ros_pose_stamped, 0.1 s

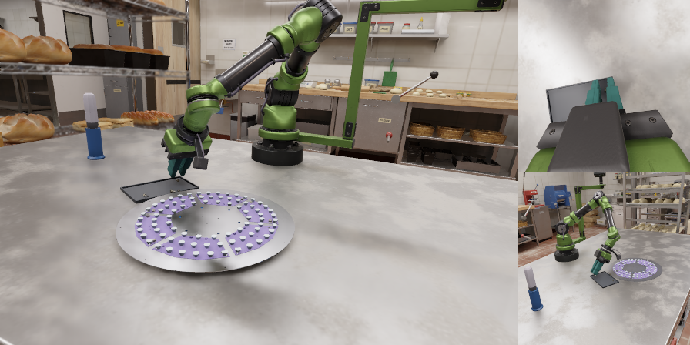R 350 -135 33, -27 -53 -80, -89 46 0, 15. Camera 933 319 263, -88 -36 -30, -39 92 5
pose: {position: {x: 0.3498, y: -0.1354, z: 0.0330}, orientation: {x: 0.492, y: -0.813, z: 0.162, w: 0.267}}
gripper: {position: 0.0146}

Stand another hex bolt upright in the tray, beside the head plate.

pose: {position: {x: 0.3498, y: -0.1354, z: 0.0300}, orientation: {x: 0.492, y: -0.813, z: 0.162, w: 0.267}}
gripper: {position: 0.0106}
